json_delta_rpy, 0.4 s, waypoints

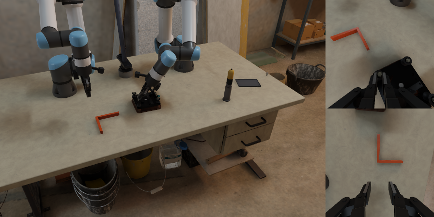R 431 -327 961, 0 0 -100, 100 0 0, 40. L 443 -47 873, -28 -46 -84, -87 50 2, 11. Camera 1672 -469 1715, -74 33 -59, 40 91 1

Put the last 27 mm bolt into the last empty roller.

{"right": {"position": {"x": -0.1, "y": -0.2, "z": 0.1}}, "left": {"position": {"x": 2.4, "y": -0.3, "z": -11.3}, "rotation": {"roll": 0.2, "pitch": 0.0, "yaw": 0.1}, "grip": 0.00}}
